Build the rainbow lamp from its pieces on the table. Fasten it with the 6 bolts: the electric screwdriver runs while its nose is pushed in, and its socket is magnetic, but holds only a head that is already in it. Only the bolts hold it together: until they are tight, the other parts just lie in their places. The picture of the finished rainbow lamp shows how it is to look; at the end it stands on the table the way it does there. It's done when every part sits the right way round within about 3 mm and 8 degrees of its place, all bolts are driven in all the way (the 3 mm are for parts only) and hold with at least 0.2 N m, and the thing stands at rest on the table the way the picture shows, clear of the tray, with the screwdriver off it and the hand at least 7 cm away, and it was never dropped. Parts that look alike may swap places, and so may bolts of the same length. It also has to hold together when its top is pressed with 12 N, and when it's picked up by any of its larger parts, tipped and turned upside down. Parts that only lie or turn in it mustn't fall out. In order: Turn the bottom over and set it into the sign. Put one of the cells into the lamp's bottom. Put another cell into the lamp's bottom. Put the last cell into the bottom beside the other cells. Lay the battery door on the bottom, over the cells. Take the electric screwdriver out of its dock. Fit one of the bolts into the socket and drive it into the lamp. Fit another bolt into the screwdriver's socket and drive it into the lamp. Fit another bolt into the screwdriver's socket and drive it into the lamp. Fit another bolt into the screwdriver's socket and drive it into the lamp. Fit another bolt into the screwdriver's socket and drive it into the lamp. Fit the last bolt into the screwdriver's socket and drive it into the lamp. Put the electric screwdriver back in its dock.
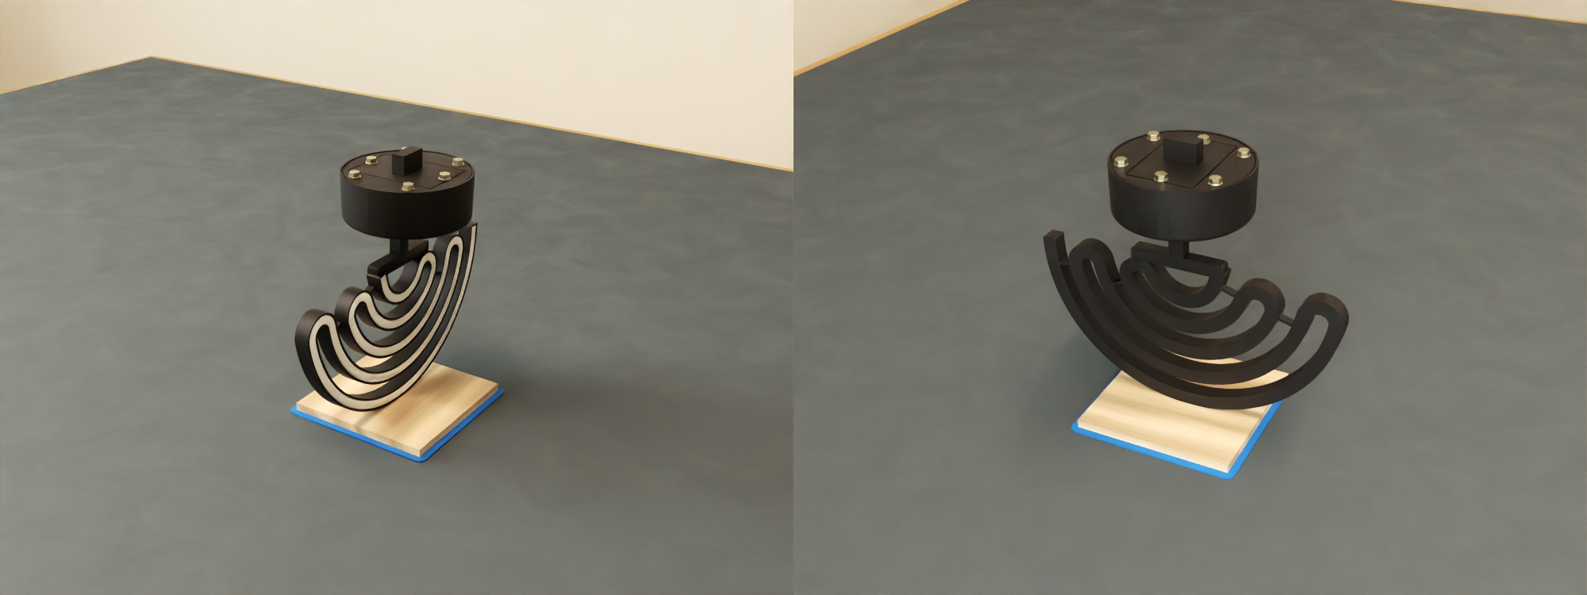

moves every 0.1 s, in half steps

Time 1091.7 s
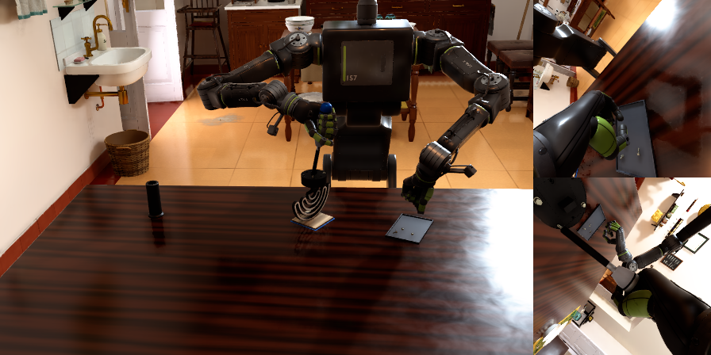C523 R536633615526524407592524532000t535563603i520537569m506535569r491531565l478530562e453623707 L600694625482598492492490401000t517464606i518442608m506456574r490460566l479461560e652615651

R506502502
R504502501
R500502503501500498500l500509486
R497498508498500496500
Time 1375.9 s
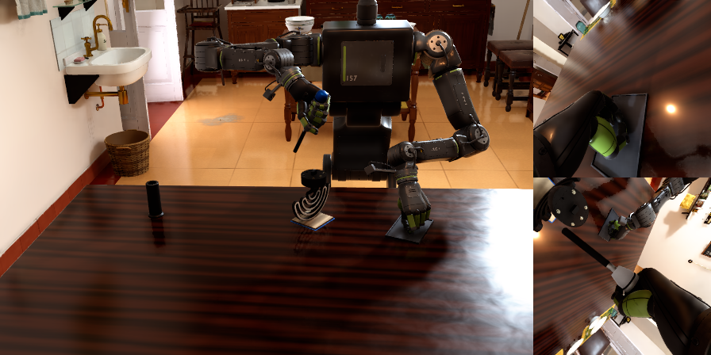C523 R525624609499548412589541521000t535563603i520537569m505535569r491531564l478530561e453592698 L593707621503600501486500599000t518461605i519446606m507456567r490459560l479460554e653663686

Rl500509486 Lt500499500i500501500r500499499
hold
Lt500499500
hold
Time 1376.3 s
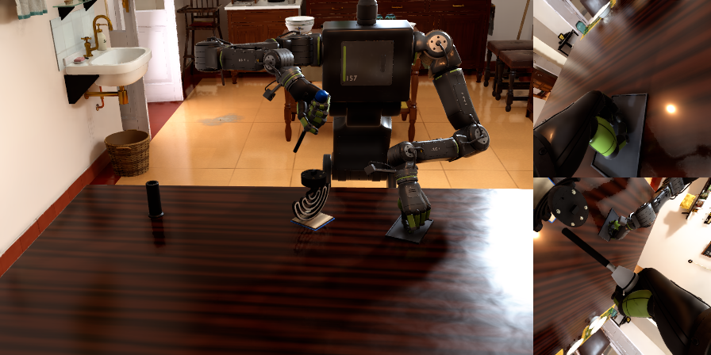C523 R525624609499548412589541521000t535563603i520537569m505535569r491531564l478530562e453592698 L593707621503600501486500599000t518461605i519446606m507456567r490458559l479459554e653663686

Rm500511490
Rr500510490 Lt500499500
Rl501509486
hold
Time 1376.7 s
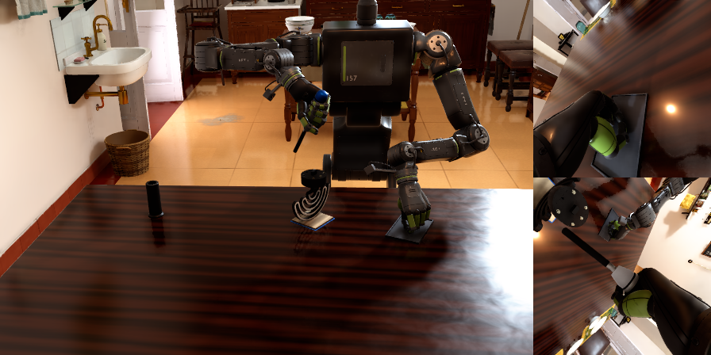C523 R525624609499548412589541521000t535563603i520537569m505535569r491531564l478530562e453592698 L593707621503600501486500599000t518460605i519446606m507456567r490458559l479459554e653663686

Rr499510490
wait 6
Rr498510491
hold
Ri500507487
Li500501501
L502496501
L502492501i500501500
L502490501t500498500i500502500
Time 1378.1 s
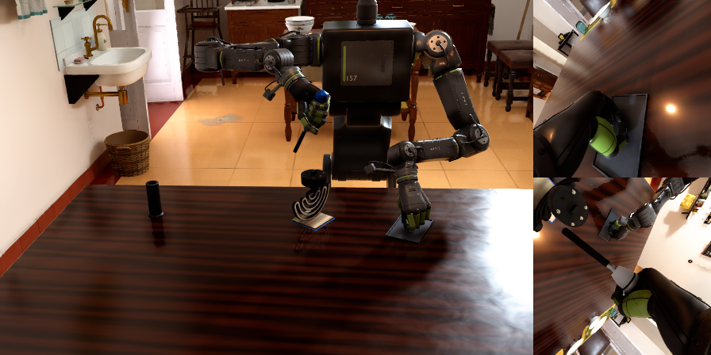C523 R525624609499548412589541521000t535564603i520537569m505535569r491531564l478530562e453592698 L593706621503600501486500599000t518460605i519447607m507456567r490458559l479459554e653663686

L502490501
hold
Lt500498499
Lt500497499i500503499
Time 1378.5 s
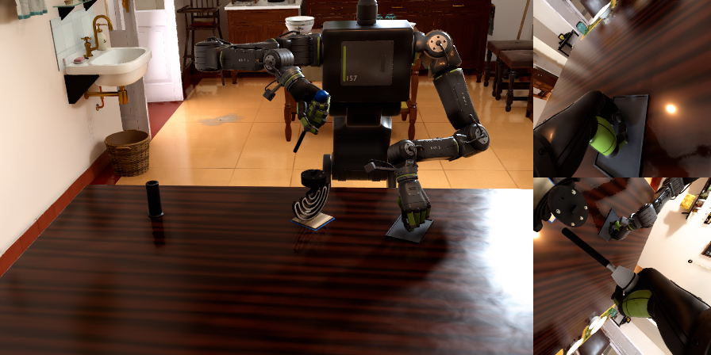C523 R525624609499548412589541521000t535564602i520537569m505535569r491531564l478530562e453592698 L593705621503600501486500599000t518460606i519447608m507456567r490458559l479459554e653663686

hold
Rr499510491
Rl500509487 Li501503498
hold
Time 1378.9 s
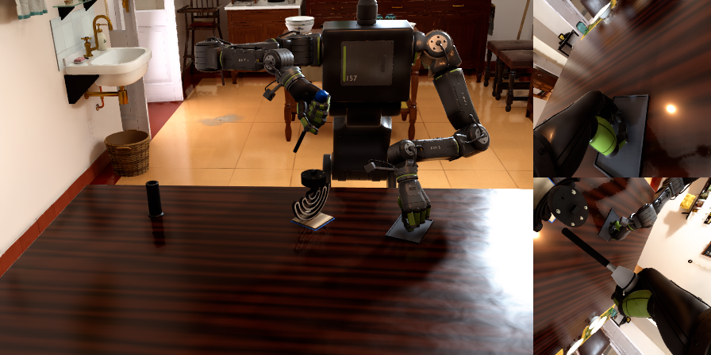C523 R525624609499548412589541521000t535564602i520537569m505535569r491531564l478530562e453592698 L593705621503600501486500599000t518460606i519447608m507456566r490458559l479459554e653663686

hold
hold
hold
hold
hold
Ri501507488
Rr500510490
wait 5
Rr499510491l500509486
hold
hold
Lt501497498
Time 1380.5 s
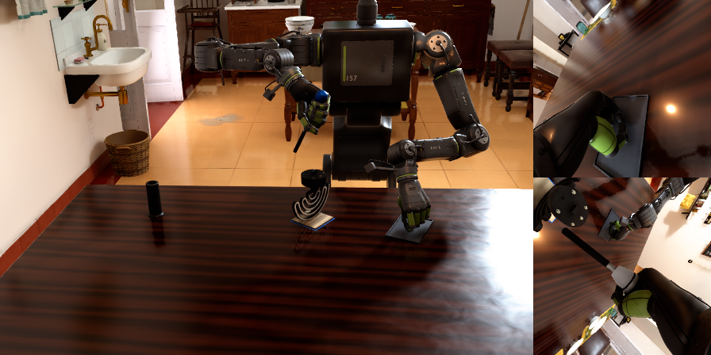C523 R525624609499548412589541521000t535564603i520537569m505535569r491531564l478530562e453592698 L593705621503600501486500599000t518460606i519447608m507456566r490458559l479459554e653663686

Ri501507487r498510490
hold
hold
hold
hold
hold
hold
hold
hold
Rr499510491
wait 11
Ri500507487
hold
hold
hold
hold
hold
hold
Rr500510490
hold
hold
Rl501509486
hold
Rr499510491
Rm500512491
hold
hold
Ri501507487m500511490
hold
Rr498510491
hold
hold
Rl500508486
hold
hold
Rr499510490
hold
hold
hold
hold
hold
hold
hold
hold
hold
hold
Rm499511490
hold
Rl501509486
hold
hold
hold
Rr499510491
hold
hold
hold
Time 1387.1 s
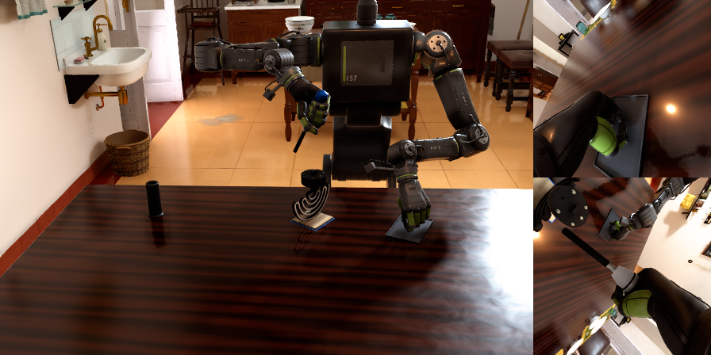C523 R525624609499548412589541521000t535563603i520537569m505535569r491531564l478531562e453592698 L593705621503600501486500599000t518460606i519447608m507456566r490458559l479459554e653663686

L503498502500506500500
Rm500511489 L502498504500518500500
L504498505500526500500
L504498505500532500500
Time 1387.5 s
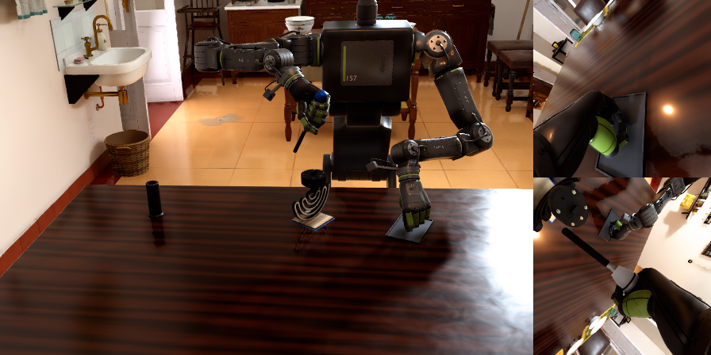C523 R525624609499548412589541521000t535563603i520537569m505535569r491531564l478530562e453592698 L593705621504600500497500600000t518460606i519447608m507456566r490458559l479459554e656662686

L504498505499536502500
L502498504499536502500e538478495
L502498504500536500500
Rm500511490l500508486 L504498505500536500500
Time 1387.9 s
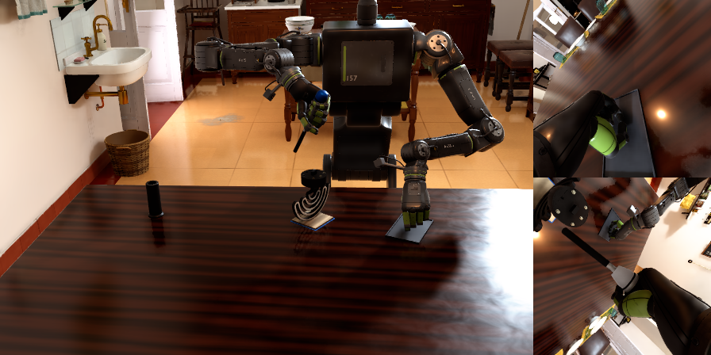C523 R525623609499547412589541521000t535563603i520537569m505535569r491531564l478530562e453592698 L593705622504600499525500597000t518460606i519447608m507456566r490458559l479459554e664658685

L504496505500536500500
L504496505502536501500
L504498505500536503500
L502498504499536502500
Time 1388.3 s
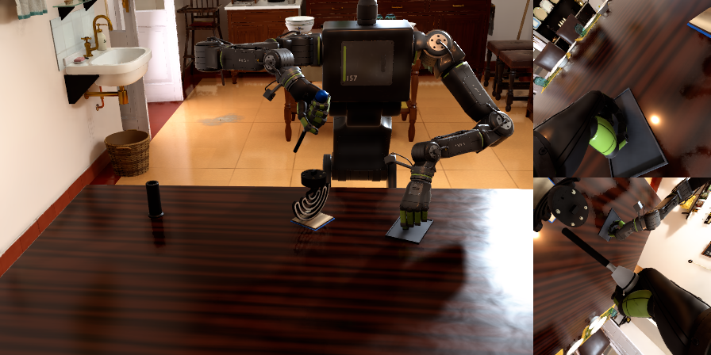C523 R525624609499548412589541521000t535563603i520537569m506535569r491531564l478530562e453592698 L594705622503600498551500586000t518460606i519447608m507456566r490458559l479459554e670653684

L504498505500536500500
L504498505500536500500
L504498505502536501500
L504498505502536501500
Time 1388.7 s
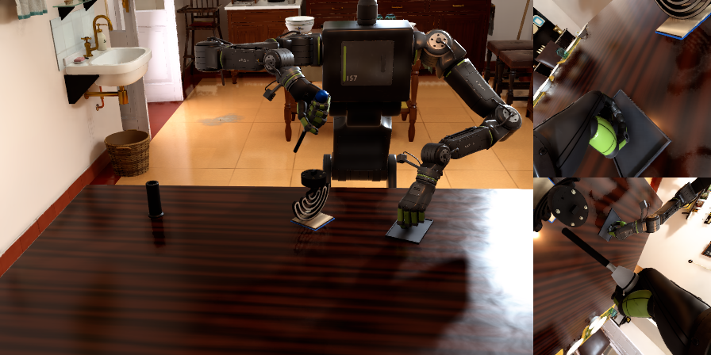C523 R525624609499548412589541521000t535563603i520537569m506535569r491531564l478530562e453592698 L594705623503600498573500569000t518460606i519447608m507456566r490458559l479459554e674647681

L502498504499536502500
L504498505499536502500
L504498505500536500500
Rl501509486 L504498505500536500500
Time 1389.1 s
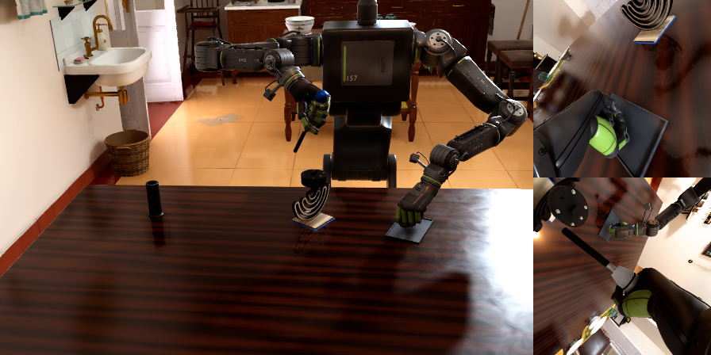C523 R525624609499548412589541521000t535563603i520537569m506535569r491531564l478530562e453592698 L594705624502600497589500546000t518460606i519447608m507456566r490458559l479459554e676643678

L502498504500536500500
L504498505500536500500
L502496504500538500500
L501498506500538500500
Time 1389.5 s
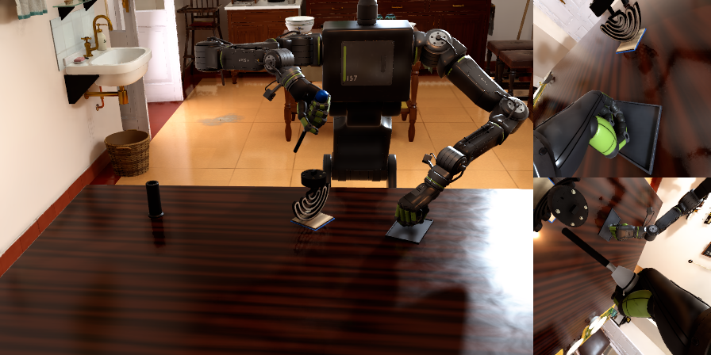C523 R525624609499548412589541521000t535563603i520537569m506535569r491531564l478530562e453592698 L595705624501600497598500520000t518460606i519447608m507456566r490458559l479459554e675640675

L501498506500536500500t501497499
L503498507500536500500
L504498505500536500500
L502498504500536500500
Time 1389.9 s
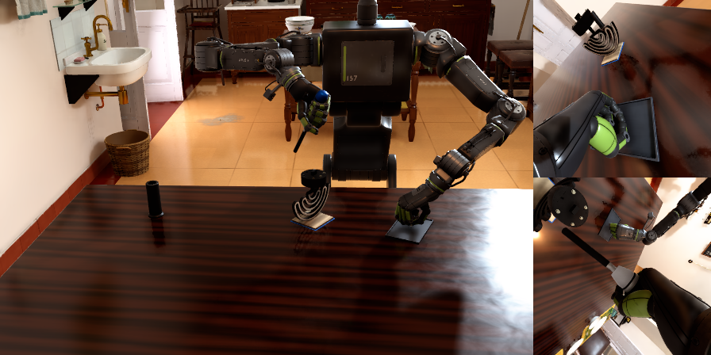C523 R525624609499548412589541521000t535563603i520537569m506535569r491531564l478530562e453592698 L595705625500600497600500492000t518460606i519447608m507456566r490458559l479459554e672640672

L502498504500536500500
L504498505500534500500t501497498
L502500504500526500500t501498499i500501499
L500502503500514500500t500499500i500501500
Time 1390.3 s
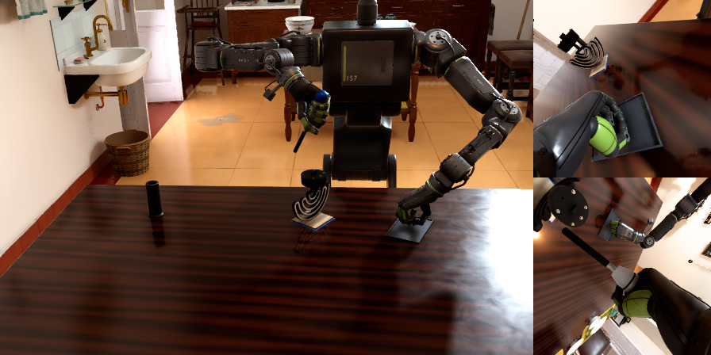C523 R525624609499548412589541521000t535563603i520537569m506535569r491531564l478530562e453592698 L596706626499600497595500468000t519460606i519447608m507456566r490458559l479459554e668640669

L500504503t500502500i500498500
Lt500504500i500496500
Rl500509486 L502498501t500505500i500495500
L502494501t500503500m500500501r500500501l500500501
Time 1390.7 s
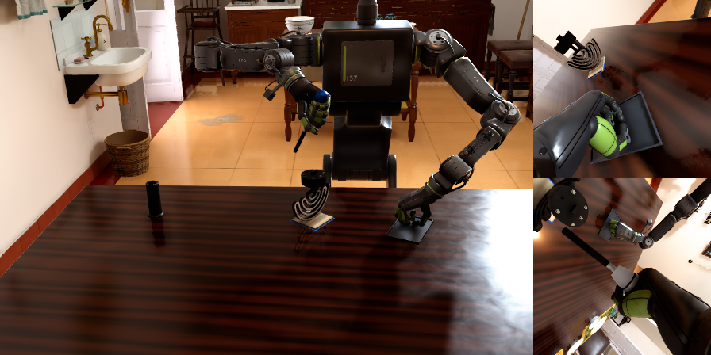C523 R525624609499548412589541521000t535563603i520537569m506535569r491531564l478530562e453592698 L596706626499600497594500466000t519463606i519444608m507456566r490458559l479459554e667640669

L501486498m500500502r500500502
L499476494t499500500i499499500m500500505r500500503l500502503
L497470491m500500505r500500503e499482487
L497470491t499500500m500500505l501502503
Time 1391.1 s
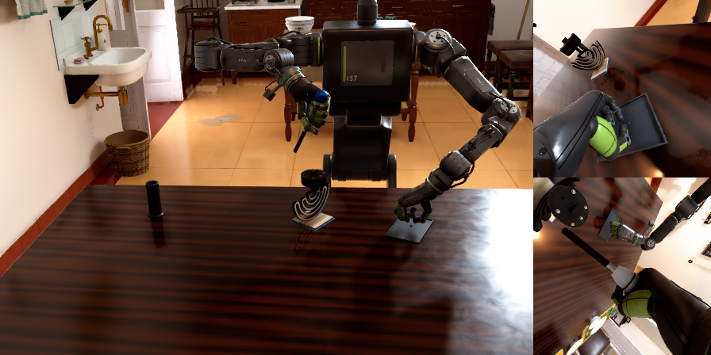C523 R525624609499548412589541521000t535563603i520537569m506535569r491531564l478530562e453592698 L595702624499600497594500466000t518464606i519441608m507457571r490458562l478461556e667638668

L497476491r500500502l501500502
Rr499510490 Lr500500502
Ll500500501
Ri500507488 L500498503r500501501l500500501
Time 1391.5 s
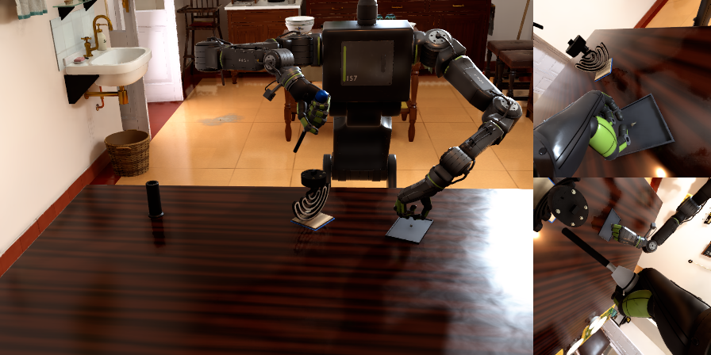C523 R525624609499548412589541521000t535564602i520537569m506535569r491531564l478530562e453592698 L595699623499600497594500466000t518464606i518441608m507457573r490459565l479461559e667637666

Lr500501501l500500501
hold
Lr500501501
hold
hold
hold
Rm499512491
hold
hold
hold
Rm500511490
Rr499510491
hold
hold
Ri501507487
hold
hold
hold
hold
hold
hold
hold
hold
hold
hold
hold
hold
Rm500511489
hold
hold
hold
Rm500511490
hold
hold
hold
hold
hold
hold
hold
hold
hold
hold
hold
Rm499511490r499510490
hold
hold
hold
hold
hold
hold
Rm500511490
hold
hold
hold
hold
Rr499510491
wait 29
Ri501507488
hold
hold
hold
hold
hold
hold
hold
hold
hold
hold
Rm500512491
hold
hold
hold
Ri500507487m500511490
hold
hold
hold
hold
hold
hold
Rr498510490
hold
hold
hold
hold
hold
hold
Rr499510491
hold
Ri501507487
hold
hold
Rm499511489
Lt500499500i500503500
R508502489503502500500 L507490507494498498500t500496500i500505500
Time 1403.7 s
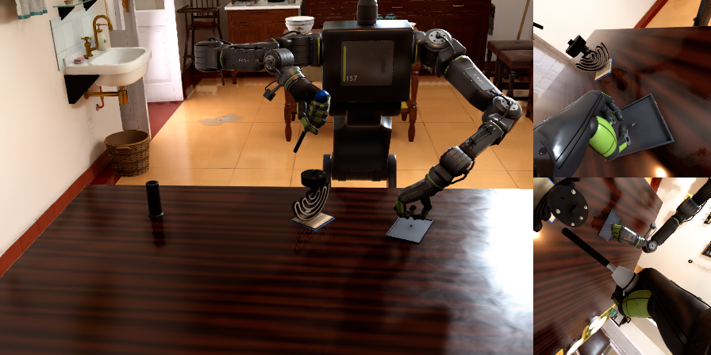C523 R525624609499548412589541521000t535563603i520537569m505535569r491531564l478530562e453592698 L594699623499600497594500466000t518464606i518442608m507457573r490460566l479461559e667637666

R516510470504506498500 L517478514486496495500
R526518455506510495500 L520476516485496494500i501505500m499500501
R533526445507512493500m500511490 L519480515486496495500t500497500i501504499
R539534437507514493500 L515486513486496495500t500497500
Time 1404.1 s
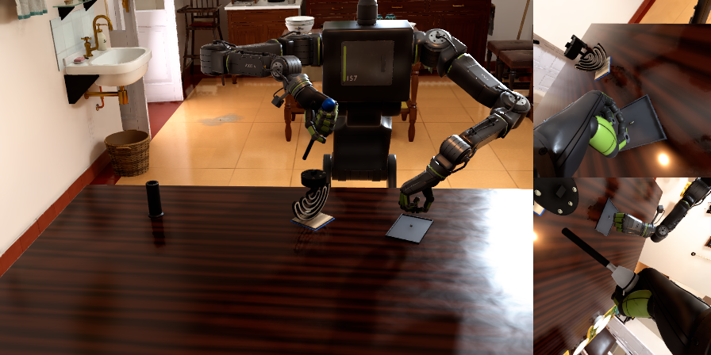C523 R530628600495551414592537516000t535563603i520537569m505535569r491531564l478530562e459593689 L598695625503599487595493469000t518460606i519447608m506457574r490460566l479461559e674634670

R546540434510516492500r499510490e557508435 L512490511488498496500t500496500
R552544439511516491500 L507494507t501497497i501505497m500500499r500500499
R555550446511516488500 L504500505498500499500t502489492i502513492m500500497r500500498l500499498
R556556454514516488500 L500502503498500499500t503481485i504520485r500500497l501500497
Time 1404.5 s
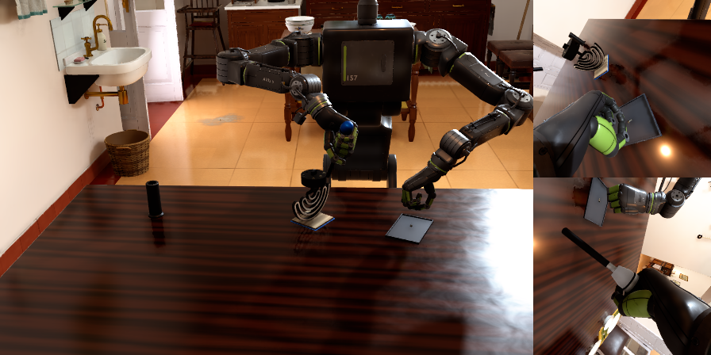C523 R541640585489559420595529508000t535563603i520537569m505535569r491531564l478530562e473597675 L600694626505598481595490471000t518459606i520449607m506457573r490460565l479461559e677633672

R556560461514516488500 Lt504477482i505522482m501500497r500500497l501500497
R558562470512516489500 Lt504476482m501500497r500500497l501500498
R560564476515518489500e571530464 Lm500500497r500500497l500500498
R562566485515516489500r500510491 Lt504478483i505519484m500500497r500500497l500500498
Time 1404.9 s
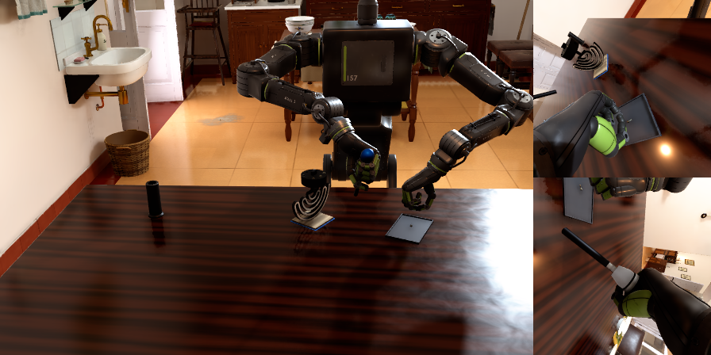C523 R553655578484568428598520498000t535563603i520537569m505535569r491531564l478530562e488604666 L600694626505598481595489471000t517459606i519450608m507457569r490460562l479461556e677633672

R562570492517516490500 Lt504481487i504517487m500500497r500500497l500500498
R560572501517516490500 Lm500500497r500499498l500499498
R562570509517516490500r499510491 Lt503480486
R560570515518514491500 Lm500499498l500499499
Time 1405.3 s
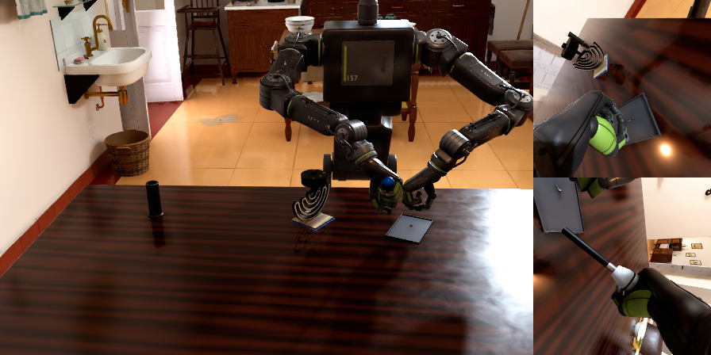C523 R567672577482578440598514488000t535563603i520537569m505535569r491531564l478530562e503613662 L600694626505598481595489471000t517459606i519450608m507457566r490460559l479460553e677633672

R557568520517512493500e565534494 Lt503481486r499499499l500499499
R549562524515512493500 L499498502i504516487
R542556527513510495500 Lr500499499
R532544524511508495500 Li504517486
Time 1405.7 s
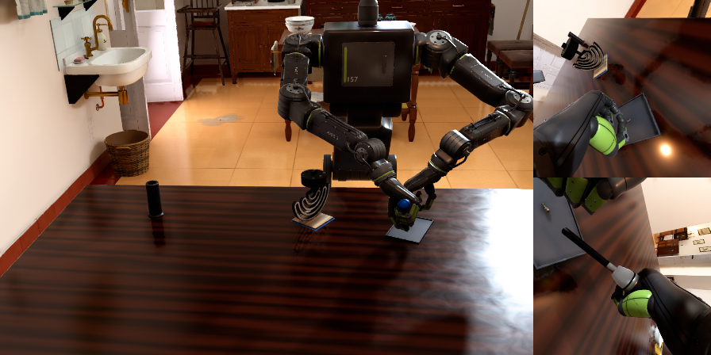C523 R579687581481585452597511481000t535563603i520537569m505535569r491531564l478530562e515620661 L600694626505598481595489471000t517459607i519450608m507456565r490459558l478459552e678633672

R522534520507506497500 Lt504480486r500499500
R512520514504502498500
R503510509r498510491
R500502507 Lt504481486
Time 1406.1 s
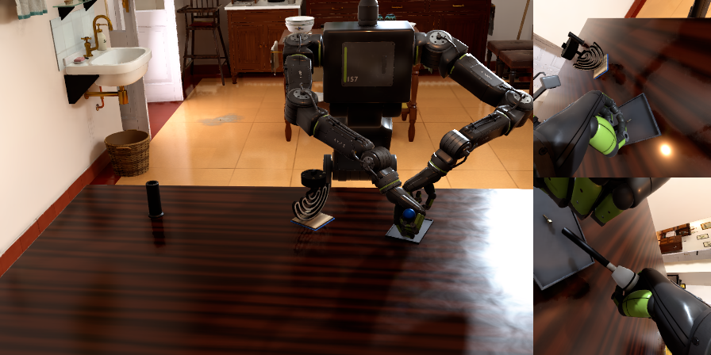C523 R582693584481587455597511479000t535563603i520537569m505535569r491531564l478530562e519624662 L600694626505598481595489471000t517459607i519450608m507456565r490458558l478459552e678633672

hold
hold
Lt504480486
hold
hold
Rr499510491
hold
hold
hold
hold
hold
hold
hold
hold
hold
hold
hold
Rm500512491
hold
hold
hold
hold
Rm500511490
hold
hold
hold
hold
hold
hold
hold
hold
hold
hold
hold
hold
hold
hold
hold
hold
Rm499511490r500510491
hold
hold
Rr499510491
hold
Ri500507488
hold
hold
Rm500511490
hold
Rr498510491
hold
hold
hold
hold
hold
hold
Rr499510491
hold
Ri501507487
hold
hold
hold
hold
hold
hold
hold
hold
hold
hold
hold
hold
hold
hold
hold
Rl500509487
hold
hold
hold
Rr500510491
hold
hold
hold
hold
Rr499510490
hold
hold
Rr498510491
hold
hold
hold
hold
Rm500512491l501509486
hold
hold
hold
Rm500511490
hold
hold
hold
Rr499510491
hold
Rl500509486
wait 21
Rm499511490
hold
hold
hold
hold
hold
Rm500511490
hold
hold
hold
hold
hold
hold
hold
hold
Rr500510490
hold
R497498505500502500500
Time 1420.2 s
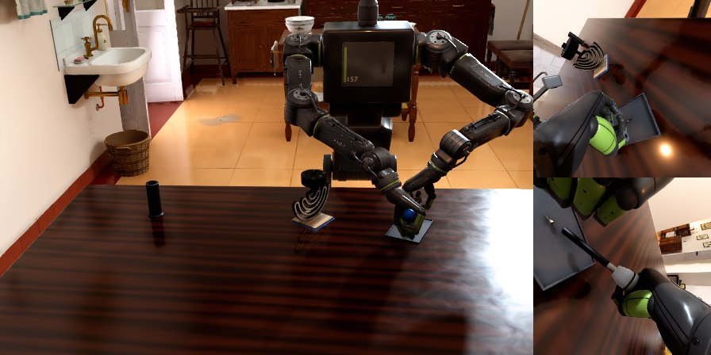C523 R582694584481587455597511479000t535564603i520537569m505535569r491531564l478530562e519624662 L600694626505598481595489471000t517459607i519450608m507456565r490458558l478459552e678633672

R494502508500504503500l500509487
R495504511503504507500r499510491
R495504514503504507500
R495504514502504504500
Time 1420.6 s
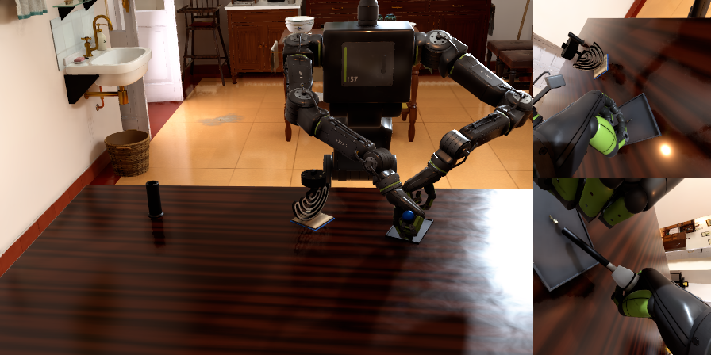C523 R581695586476587457596515476000t535564603i520537569m505535569r491531564l478530562e520623662 L600694626505598481595489471000t517459607i519450608m507456565r490458558l478459552e678633672

R495504511
R497502508r498510491
R498500506
R499498504
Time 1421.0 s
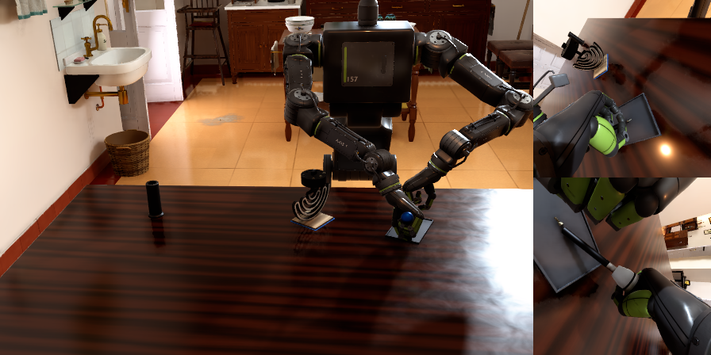C523 R581697587475587457596515475000t535563603i520537569m505535569r491531564l478530562e519624662 L600694626505598481595489471000t517459607i519450608m507456565r490458558l478459552e678633672

hold
hold
Ri500507488
hold
hold
hold
hold
Ri501507488
hold
hold
hold
hold
Rr499510491
Rl500508486
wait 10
Rl501509486
hold
hold
Rr500510490
hold
Rm500511491
hold
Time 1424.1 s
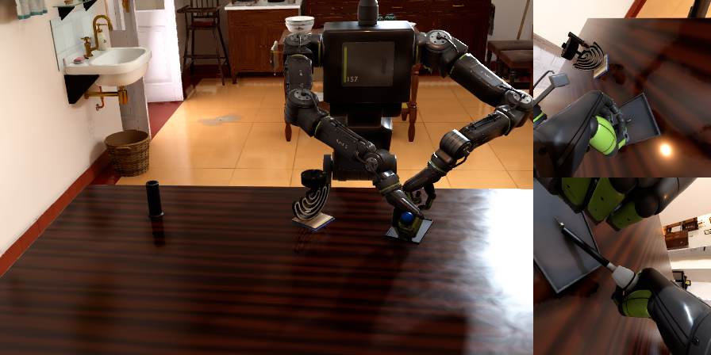C523 R581697587475587458596515476000t535564603i520537569m506535569r491531564l478530562e519624662 L600694626505598481595489471000t517459607i519450608m507456565r490458558l478459552e677633672

Rr499510491
hold
hold
hold
Rr498510491
hold
Rm500511490
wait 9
L499510502
L497526500500498500500
Rl500508486 L496534502
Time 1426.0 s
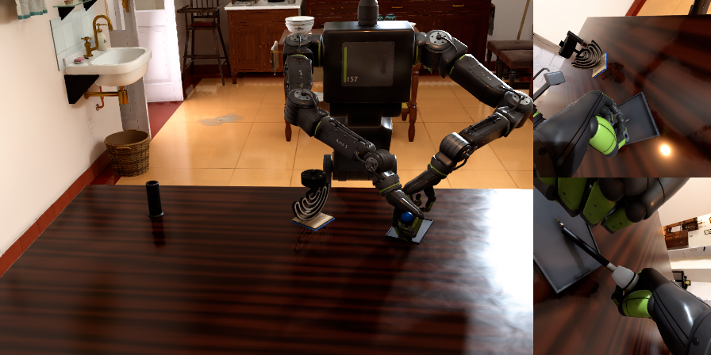C523 R581697587475587458596515476000t535564603i520537569m506535569r491531564l478530562e519624662 L600697626505598481595490471000t517459607i519450608m507456565r490458558l478459552e677635672

L496536502
L497532500
L497522500
R501496506 L499514502
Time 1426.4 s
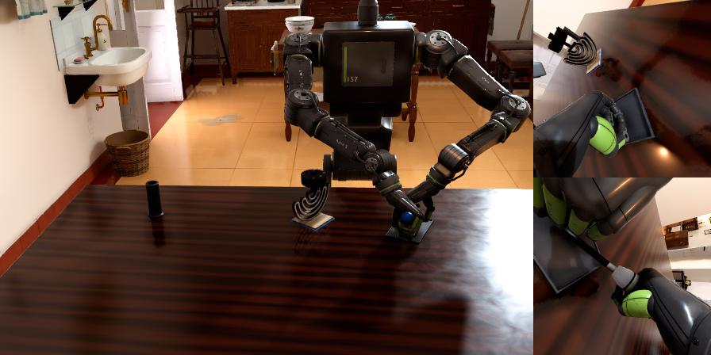C523 R581697587475587458596515476000t535563603i520537569m506535569r491531564l478530561e519624662 L600705626505598481595490471000t517459607i519450608m507456565r490458558l478459552e675638672

R501496508 L498508503
R500496510r499510491
R500496510l500509486 L499502502t504480485
R501496508 Lr500500499
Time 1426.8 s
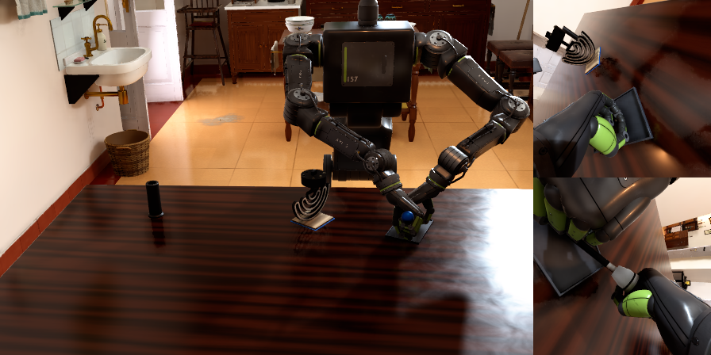C523 R581697589475587458596515476000t535564603i520537569m506535569r491531564l478530561e519624662 L600706626505598481595490471000t517459606i519450608m507456565r490458558l478459552e675638672

R501496508 Lt504479484i505519485
R501498508 Lt504478484i505519484
R501500508 Lt504479484m500500499r500499499
Li505518485
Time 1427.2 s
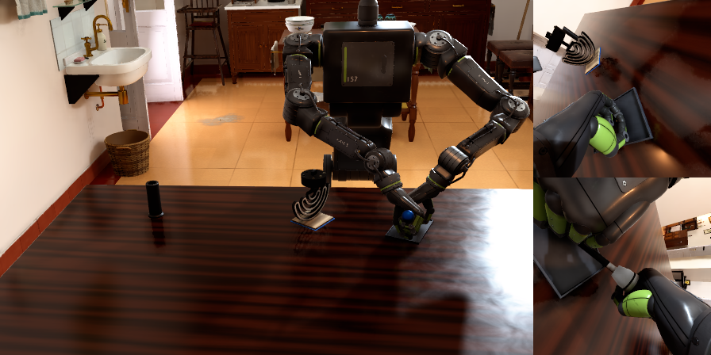C523 R582697589475587458596515475000t535564603i520537569m506535569r491531564l478530561e518624662 L600706626505598481595490471000t517459606i519450608m507456564r490458557l478459552e675638672

R500498507502500501500
Rl501509486e506494499 L499498502
R499496504500498500500m499511490 L499494502
R498494503500498500500 L499486504
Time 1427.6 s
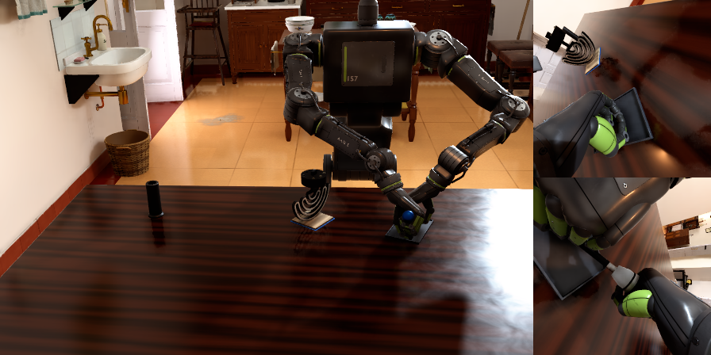C523 R582697590475588459596516475000t535564603i520537569m506535569r491531564l478530562e519623662 L600706626505598481595490471000t517459606i519450608m507456564r490457557l478459552e675638672

R496494502 L501476508
R497492500 L500464507t503483488i503515489m500500502r500501501l500500501
R497490498 L500458503t501493495i501504496m500500504r500502503l500500503
R497486493498500499500 L500460500t500503499i499495499m500501508r500502508l501503505
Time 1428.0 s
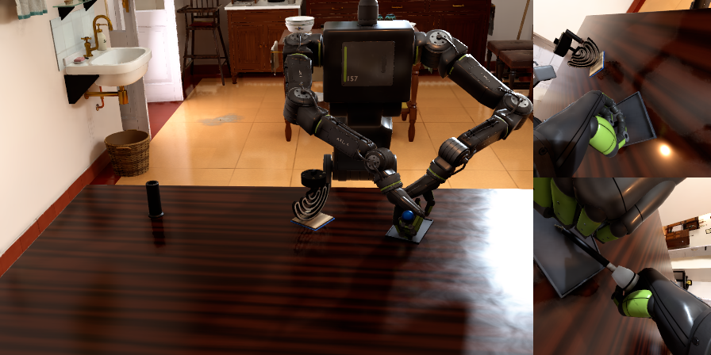C523 R582696589475587459596516475000t535564603i520537569m505535569r491531564l478530562e519623662 L600699627505598481595490471000t517459606i519450608m507456565r490458558l478459553e677635673

R495484489497500500500 L498464499500502500500t500505500i499493500m500501507l501502506e503480492
R494482488 L500478500
R494484488 L500492500m499500502r500500502
R497490493 Lm499500502r500500502l500500501
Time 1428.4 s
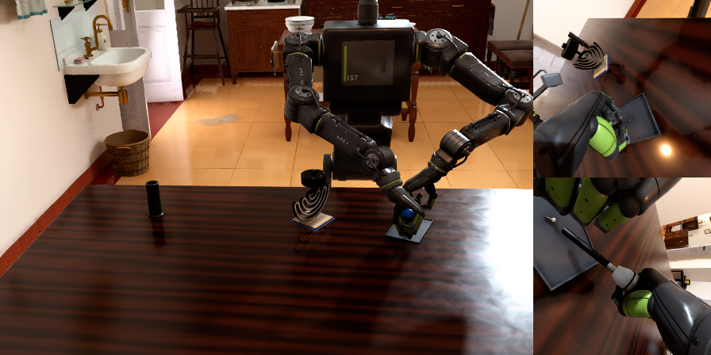C523 R581694586474587457596516475000t535564603i520537569m505535569r491531564l478530562e520622662 L600695626505598481595490471000t517463606i519443608m507457572r490459565l479461559e677633672

R498492499
R498494503
Rm500511491
Rl500509486
hold
hold
Rm500511490
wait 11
Rr500510490
hold
hold
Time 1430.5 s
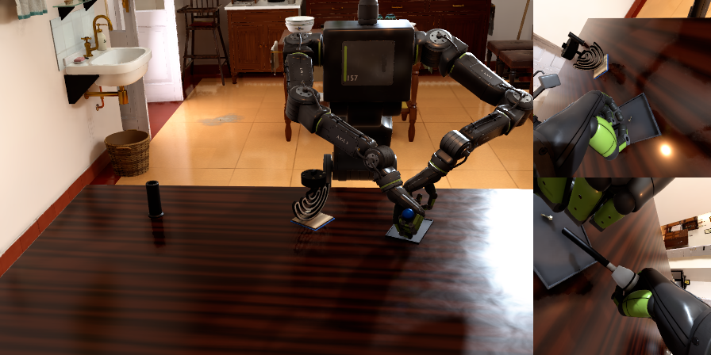C523 R581693585474587457595516475000t535564603i520537569m506535569r491531564l478530562e520622662 L600695626505598481595490471000t517464606i519443608m506457574r490460566l479461559e677633672

hold
hold
Rr499510491
hold
Rr498510491
hold
hold
hold
hold
hold
hold
hold
hold
hold
hold
hold
hold
Rl500509487
hold
hold
hold
hold
hold
hold
hold
hold
hold
hold
hold
hold
hold
Ri500507487
hold
hold
Ri501507487
hold
Rr499510490l500509486
Rm499511490
hold
hold
hold
hold
hold
Rr499510491l501509486
Rm500511490
hold
hold
hold
hold
hold
hold
hold
Rl500509486
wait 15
Rm500512491
hold
hold
hold
Rm500511490
hold
hold
hold
hold
hold
hold
hold
hold
hold
Ri500507488
hold
hold
hold
hold
hold
hold
hold
Ri501507488
hold
hold
hold
hold
hold
hold
hold
hold
hold
hold
hold
hold
hold
Rm499511490
hold
hold
hold
hold
hold
Rm500511490
hold
hold
hold
hold
Ri501507487
hold
hold
hold
hold
hold
hold
hold
hold
hold
hold
hold
hold
hold
hold
Ri500507488
hold
hold
hold
hold
hold
hold
hold
hold
hold
hold
Rm500511490
hold
Rr498510491
hold
Ri501507487
hold
hold
Rr499510491
hold
hold
hold
hold
hold
hold
hold
hold
hold
hold
hold
Rr499510491
hold
hold
hold
hold
hold
hold
Rl499508487
Ri501507488
hold
hold
hold
Rl500509487
hold
hold
Rl501509486
hold
hold
hold
hold
hold
hold
hold
Ri500507488
hold
hold
Rm500512491
hold
hold
hold
hold
hold
hold
R498494503 L498496503500498500500i500499500
R492484494500500497500 L496498502502490501500
R483470483500502497500m499511490 L496498499505478503500
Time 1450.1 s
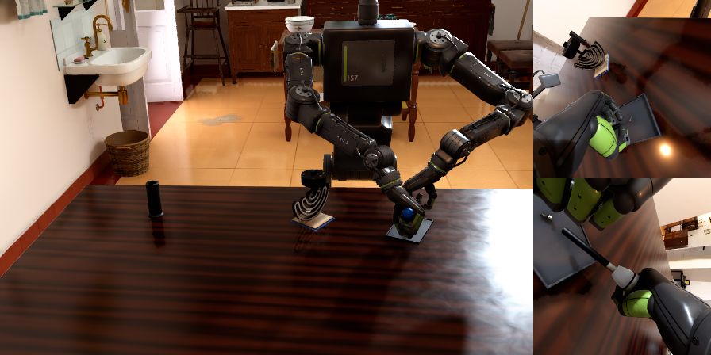C523 R580692584475587457596515475000t535564602i520537569m506535569r491531564l478530562e520621662 L600694626505598481596490474000t517464606i519442608m506457574r490460566l479461559e678633672

R475458473501504496500 L494498498507466505500
R474450467499506494500i501507487 L493500500507460507500
R472446463499506494500m500511490 L491500499507454507500
R470446462499504494500 L491498496509450508500
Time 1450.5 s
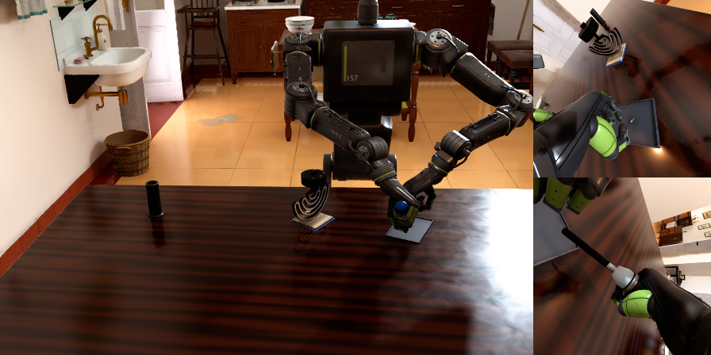C523 R575683576476587457595512471000t535564603i520537569m505535569r491531564l478530561e519618661 L599695626505599489600496503000t517464606i519442608m506457574r490460566l479461559e679634674

R472452466498504496500 L491502499509452508500
R477460474498504496500 L493508500508460506500
R484470484 L494510501507470505500
R489480492500502497500 L494508501502478504500
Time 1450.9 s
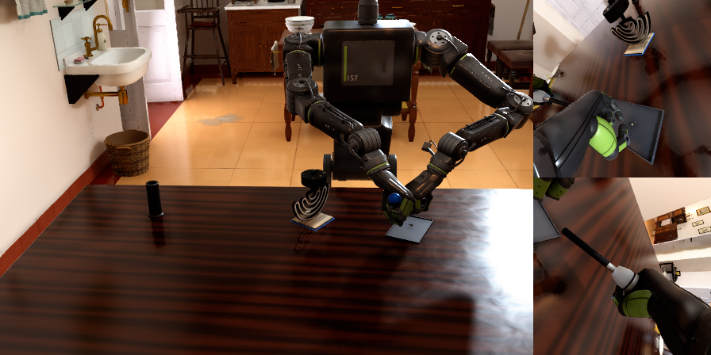C523 R570675570477587457595509469000t535563603i520537569m505535569r491531564l478530561e520615660 L597697625502600496594500533000t517464606i519442608m506457574r490460566l479461559e680637677

R494488498r500510491 L496508502502488501500
L498508503500496500500
R498496503 L499504502500498500500
Rr499510491
